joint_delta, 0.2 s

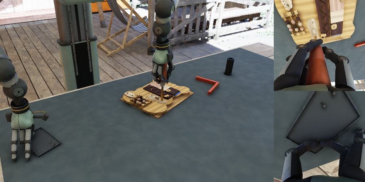R joints 46 53 -74 70 -60 -17 126, 492 -429 1, 3 -1 -100, 89 -45 3, 2, tips 0 -11 126, 23 97 134, 0 9 127, -23 97 134. L joints 81 26 -104 85 -75 -10 59, 546 170 140, 2 10 -100, -1 100 10, 27, tips 0 15 144, 23 0 146, 0 -30 147, -23 -1 146. Torso joints 846. Base. Camera 1332 -454 644, -74 45 -50, 52 85 0

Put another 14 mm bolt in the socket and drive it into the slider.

R498494497488502504494498t500501501i500494505m500498500r500494505 L496498498493504502494485t500483492i500499500m500527491r500500500 B500500500
